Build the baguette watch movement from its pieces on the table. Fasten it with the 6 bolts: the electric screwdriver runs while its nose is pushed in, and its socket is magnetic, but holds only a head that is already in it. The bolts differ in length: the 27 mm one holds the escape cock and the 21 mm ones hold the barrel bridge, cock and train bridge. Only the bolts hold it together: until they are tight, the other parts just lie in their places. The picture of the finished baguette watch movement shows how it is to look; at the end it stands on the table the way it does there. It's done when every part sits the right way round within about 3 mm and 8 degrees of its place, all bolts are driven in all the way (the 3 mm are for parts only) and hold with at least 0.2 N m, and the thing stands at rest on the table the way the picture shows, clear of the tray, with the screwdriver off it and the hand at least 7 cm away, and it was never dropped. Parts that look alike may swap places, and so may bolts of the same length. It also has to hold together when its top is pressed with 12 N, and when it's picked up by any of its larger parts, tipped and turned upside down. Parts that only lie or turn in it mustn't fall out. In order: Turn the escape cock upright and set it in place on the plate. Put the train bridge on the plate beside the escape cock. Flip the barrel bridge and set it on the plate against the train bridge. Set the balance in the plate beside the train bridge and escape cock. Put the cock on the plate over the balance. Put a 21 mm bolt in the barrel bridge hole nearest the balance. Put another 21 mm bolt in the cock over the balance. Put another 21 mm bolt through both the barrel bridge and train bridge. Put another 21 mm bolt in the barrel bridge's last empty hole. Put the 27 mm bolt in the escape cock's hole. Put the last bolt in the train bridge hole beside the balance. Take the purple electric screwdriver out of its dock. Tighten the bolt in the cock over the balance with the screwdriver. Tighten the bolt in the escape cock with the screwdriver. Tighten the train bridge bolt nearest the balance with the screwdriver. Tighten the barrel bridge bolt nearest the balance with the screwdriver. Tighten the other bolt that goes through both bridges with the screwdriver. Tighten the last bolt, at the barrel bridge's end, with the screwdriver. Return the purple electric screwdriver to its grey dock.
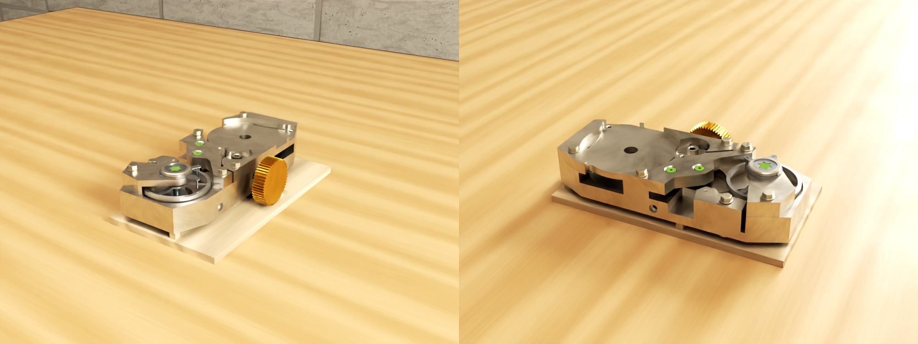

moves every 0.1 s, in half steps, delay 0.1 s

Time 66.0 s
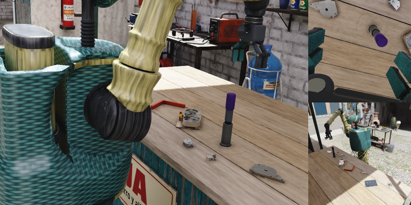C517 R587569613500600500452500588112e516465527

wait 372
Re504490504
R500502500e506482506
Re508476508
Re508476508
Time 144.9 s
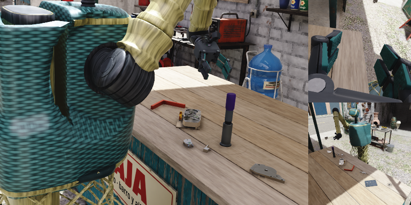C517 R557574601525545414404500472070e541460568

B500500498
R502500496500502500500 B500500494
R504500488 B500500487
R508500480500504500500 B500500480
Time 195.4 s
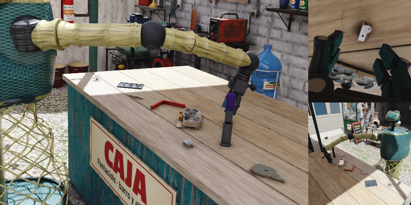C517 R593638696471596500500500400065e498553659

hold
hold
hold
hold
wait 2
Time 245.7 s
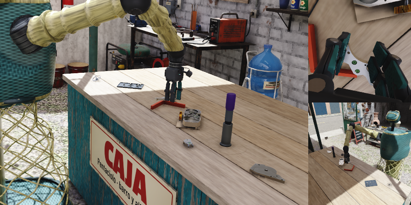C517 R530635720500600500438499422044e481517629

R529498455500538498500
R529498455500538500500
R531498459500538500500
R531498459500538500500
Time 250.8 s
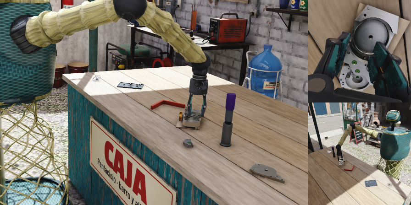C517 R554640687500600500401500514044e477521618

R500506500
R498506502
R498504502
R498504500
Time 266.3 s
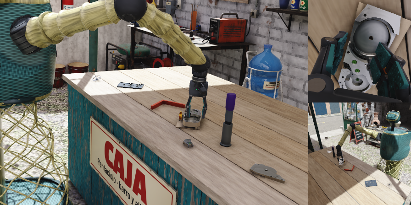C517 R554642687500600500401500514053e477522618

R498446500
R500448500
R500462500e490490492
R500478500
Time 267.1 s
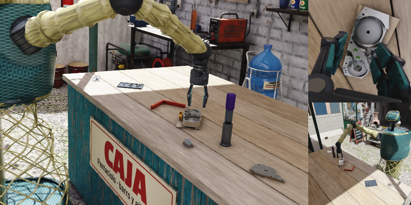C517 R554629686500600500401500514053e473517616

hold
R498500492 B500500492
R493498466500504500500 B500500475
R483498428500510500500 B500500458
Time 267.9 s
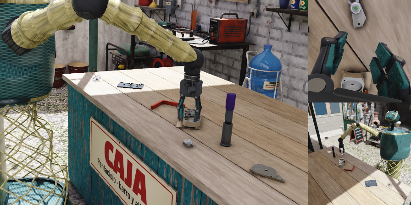C517 R539630636500600501407500537053e447518587

R529496577498490500500
R536496593496488500500e553494555
R523496576498492500500
R509496546500496500500
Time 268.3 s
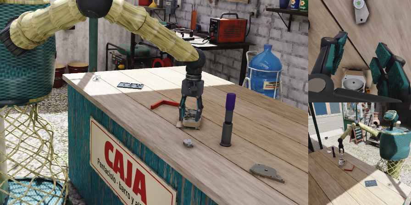C517 R543630644500600500406500533053e449516591

R504498518500496500500
hold
R504508488
hold
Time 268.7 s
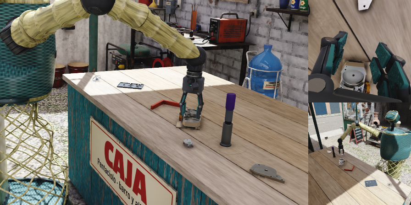C517 R544629649499600500405500531053e452516594

R498496504
R498496506
hold
R500496496498498500500
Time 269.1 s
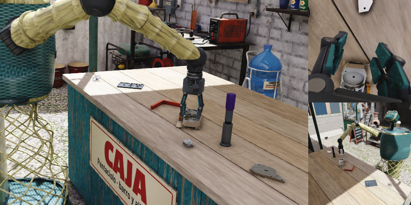C517 R544629649500600500405500531053e452516594

R500488480496494500500
R499484462492488502540
R501482444484480504540
R503486426478472504540e490494494
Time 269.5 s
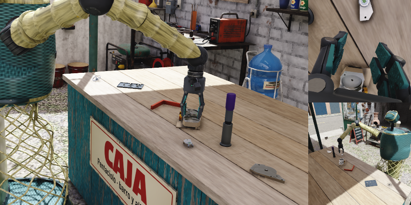C517 R544627643499600496403500525060e451516593

R504492414476470502531
R506498408476470502500
R512496412476468500500e492494494
R519496422476468500500
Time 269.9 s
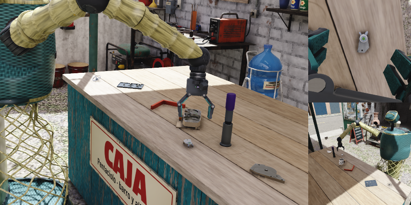C517 R545626624500598479400500503103e448514592

R527496427476470498500
R535496431476470496500e504498506
R541496435476468494500
R545496439476468492500
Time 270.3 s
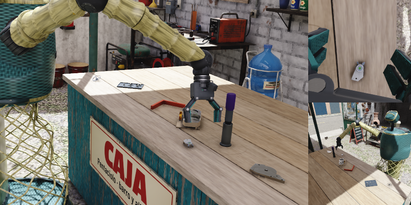C517 R551625609508593464402500480103e448514591

R553494447476468492500e512500512
R557496451476468490500
R561498453478470488500
R565496457480470488500e514510512
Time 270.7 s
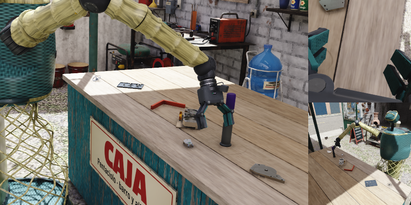C517 R563625597522585453409500458103e450514593

R571494461480468486500
R573498463480468486500
R575498463480468484500e518520508
R575504463482468482500
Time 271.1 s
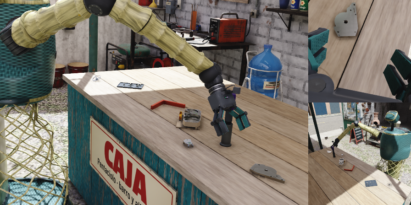C517 R578624588540575448421500438103e454516596

R573514463484468482500
R569526467486468482500e520544500
R563540471488472482500
R550548475490478484500
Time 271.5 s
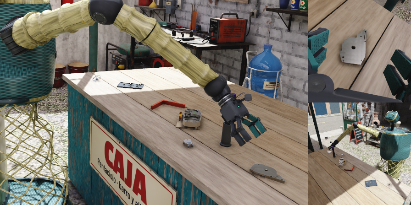C517 R593628580559564451437500423103e458524597

R528544487494486490500
R510530500
R502510504
hold
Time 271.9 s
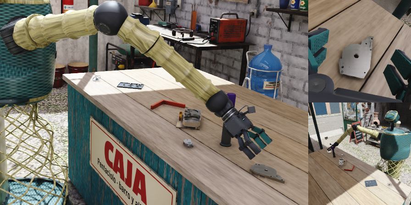C517 R599637577566559454443500418103e462532598

hold
hold
hold
hold
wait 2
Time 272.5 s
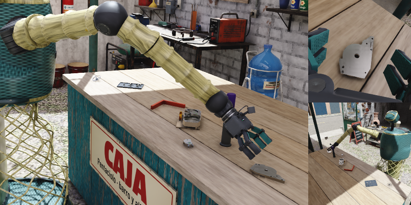C517 R599637577567559454443500418103e462533598

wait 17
R500508498498500500488
R504522496e506522500
R508538492
R510548490
R510544492
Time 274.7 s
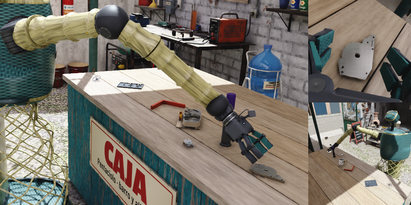C517 R600641576567559454443500418091e464537599

R506532496
R502518498
hold
hold
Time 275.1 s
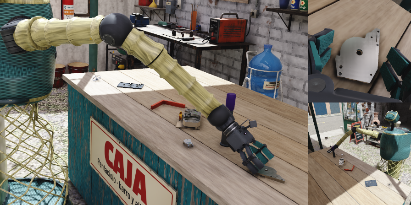C517 R602649575567558454443500418091e467542601

R498498500
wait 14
R500498502500500500478
hold
hold
hold
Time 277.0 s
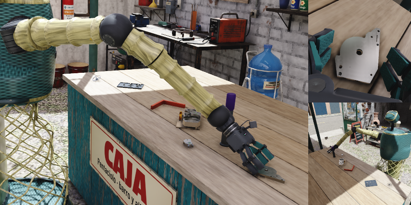C517 R602649575567559454443500418091e467543601

hold
hold
hold
hold
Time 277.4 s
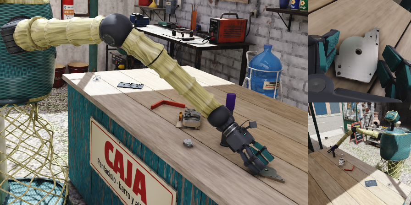C517 R601649575567559454443500418077e467543601

hold
R500498502500500500490
hold
hold
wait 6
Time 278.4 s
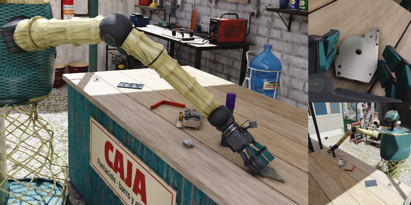C517 R601649575566559454443500418077e467543601

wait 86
R500496502
R498482502
R496462504e486476488
R488434510502502502500
R474418520506506508500
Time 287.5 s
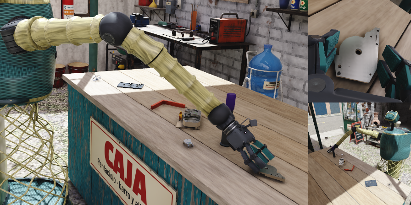C517 R601646575566559454443500418077e466540600

R457418539510510514500e470424491
R439430553514512520500
R427450561516516522500
R423466565518518524500e470450491
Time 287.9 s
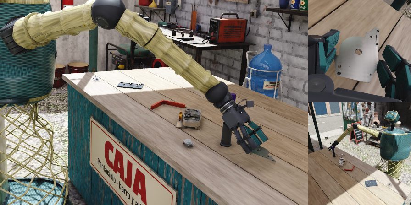C517 R593631582558568455438500421077e459525597

R421478569520518526500
R419484573522518526500
R419486577524518524500e476478484
R421488581526520524500
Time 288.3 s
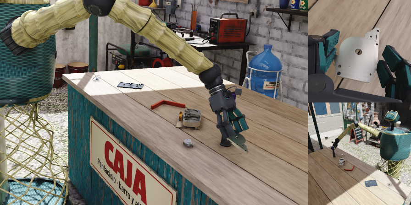C517 R576626596539583460429500430077e453516595

R423490581526520524500
R430490583526518522500e484494486
R432488585526518520500
R432488587528518519500
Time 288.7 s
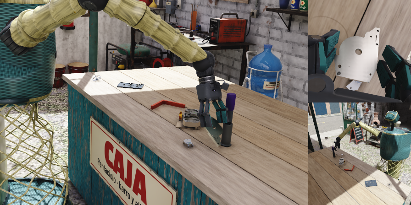C517 R560624613521594472420500440077e448513592

R436486589530518519500e486506482
R438486591530518517500
R438488591530520517500
R440488593530520517500e488512482
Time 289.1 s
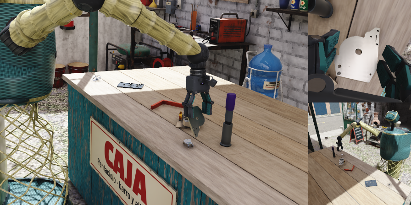C517 R546622631506599491412501452077e445513589

R440488595532518515500
R442490593532518513500
R444488593532518511500
R442488595532518511500e486524474
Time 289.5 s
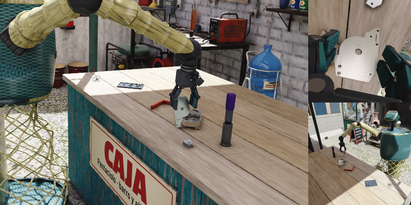C517 R534621651496599514407501464077e442515585

R442486597534518511500
R444488595534520509500
R446488595534520507500
R444486595534518507500
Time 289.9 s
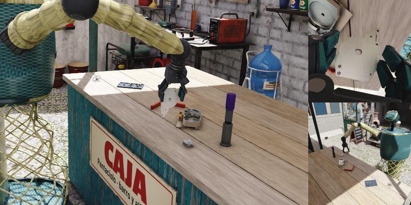C517 R522619671492593537402501478077e439519580

R444490595536518505500e485540470
R444498593536518503500
R446514591536518503500
R450528587532516503500
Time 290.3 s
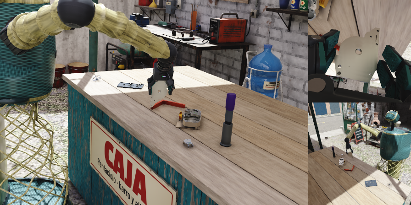C517 R510617691496581559400501491077e437526575

R459546573526514502500
R469560553520510500500
R480556526514506500500
R492542508
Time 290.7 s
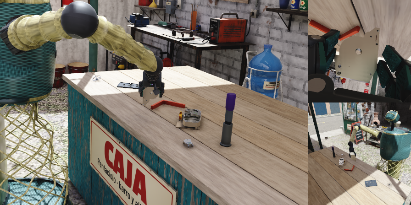C517 R501627706502568573400501501077e440534575

R498522502
hold
hold
hold
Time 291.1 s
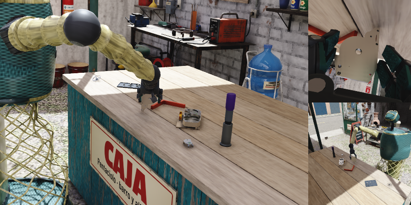C517 R501633708502566575400501502077e442539575

hold
hold
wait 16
R498500498
R498502490
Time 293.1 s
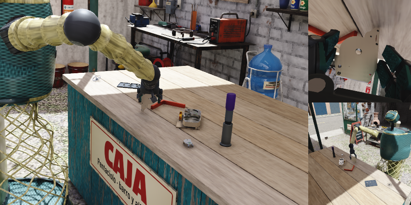C517 R501633707502566575400501502077e442538575

R500504484
R500504482502500500500
R500504482
R498504478
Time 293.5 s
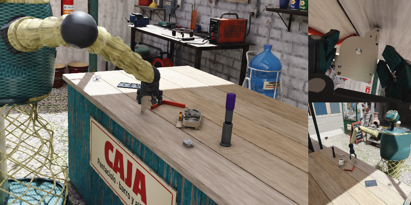C517 R501634704502566575400501502077e440540573

R498502476
R498502476
R500504476496500500500
R500506474492500500500
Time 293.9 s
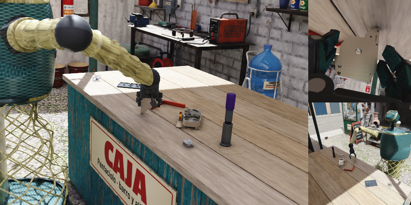C517 R500635699502566575400501503077e436543569

R500506476490500500500e492488498
R498508476488500500500
R498508476486500500500
R498510476484500500500
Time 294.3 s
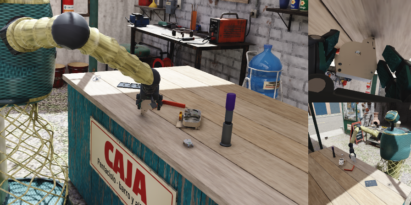C517 R500637693502571570400501503077e434541569

R500510478482498500500
R500510476480498500500
R500510476478500500500
R498512478476500500500
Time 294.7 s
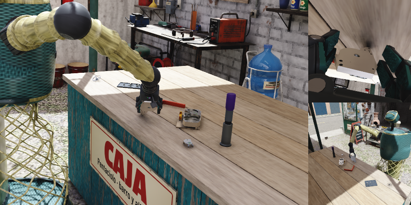C517 R500640688502580561400501502077e435533571

R498512480476500500500
R500514480472500501500e531436551
R500518480470498501500
R500518482468498503500
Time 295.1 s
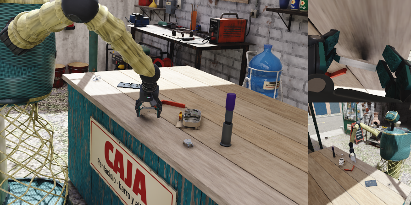C517 R500643683502589545400501503077e439521579

R500520486466500503500
R500520488464500501500
R500518492466500501500
R500516494468500501500
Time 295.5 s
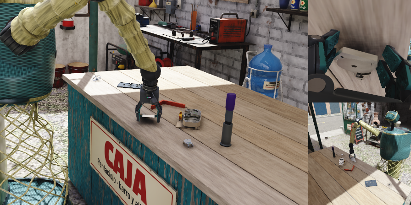C517 R500648680501597522400500503077e449505599

R498516496468498501500
R498514500468498501500
R500512502474500500514
R500504502486500500500
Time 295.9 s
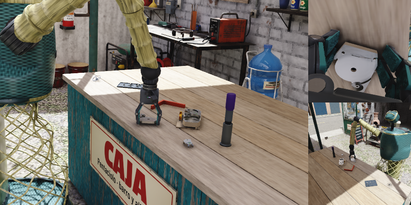C517 R500652679500600500400500502077e459494624

hold
hold
hold
hold
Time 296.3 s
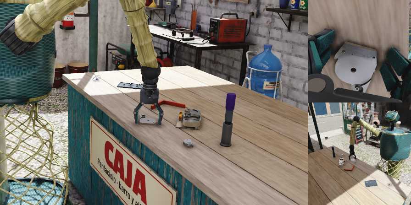C517 R500652679500600496400500502091e461492631

hold
hold
hold
hold
hold
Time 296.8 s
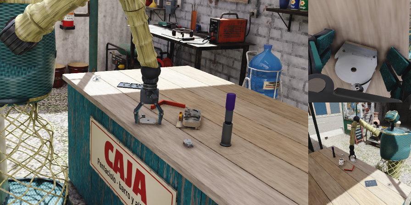C517 R500652679500600496400500502091e461492631

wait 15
R500500502500500500506
R500500514502500500500e502506496
R498500526504498500500
R501502530504498500497
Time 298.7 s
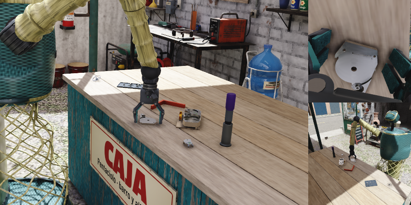C517 R500652680500600497400500502097e461493631

R501502532504498502500
R500502522
hold
hold
